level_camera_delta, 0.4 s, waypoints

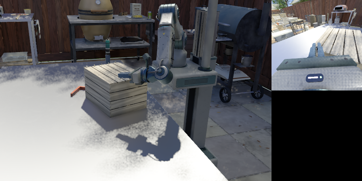R -61 428 1257, -87 18 46, 46 -1 89, 6. Base. Camera 662, 1 37 93, 100 -2 0

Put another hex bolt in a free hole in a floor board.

R499514499500498500494 B500500500
